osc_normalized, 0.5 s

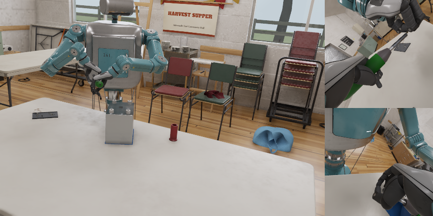R 355 -100 992, 0 -7 -100, -20 98 -7, 0, tips 18 38 106, 20 51 108, 6 44 68. L 517 -58 978, 8 -17 -98, 0 98 -17, 0, tips 18 -62 117, 22 -67 124, 5 -38 120. Base. Camera 2086 132 1459, -94 10 -33, 9 99 7

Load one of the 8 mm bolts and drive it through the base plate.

[0.000, 0.000, 0.005, -0.071, -0.009, -0.047, 1.00, 0.000, 0.000, 0.000, 0.000, 0.000, 0.000, 0.000, 0.000, 0.000, -0.004, -0.028, 0.003, 0.000, 0.000, 0.000, 1.00, 0.000, 0.000, 0.000, 0.000, 0.000, 0.000, 0.000, 0.000, 0.000, 0.000, 0.000, 0.000]
